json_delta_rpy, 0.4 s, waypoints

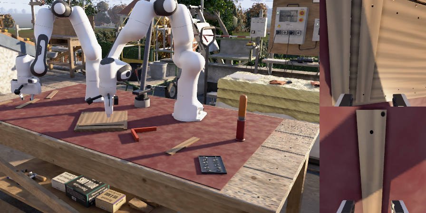R 397 -645 798, -1 0 -100, 38 -93 -1, 50. L 424 89 844, -14 -16 -98, -68 -70 21, 55. Camera 1625 1196 1341, -80 -52 -28, -55 84 1

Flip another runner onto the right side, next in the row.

{"right": {"position": {"x": 0.3, "y": 1.0, "z": -22.2}, "rotation": {"roll": -0.1, "pitch": -0.3, "yaw": 0.0}}, "left": {"position": {"x": -4.5, "y": 0.0, "z": 29.8}, "rotation": {"roll": -20.6, "pitch": 18.7, "yaw": 11.7}}}
